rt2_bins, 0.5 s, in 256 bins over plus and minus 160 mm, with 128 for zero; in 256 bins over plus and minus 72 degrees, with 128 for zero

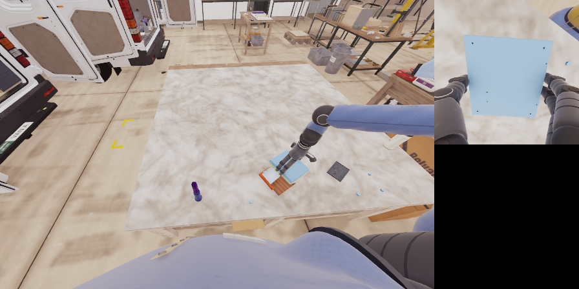R 546 -471 196, 0 0 -100, -46 89 0, 144, tips 0 -85 177, 15 82 178, -15 82 179. Base. Head -4 51. Camera 131 -15 946, 62 -4 -78, -7 -100 -1

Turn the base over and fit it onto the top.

0 129 126 129 128 128 128 39 128 128 128 128 128 128 128 128 128 128 128 128 128 128
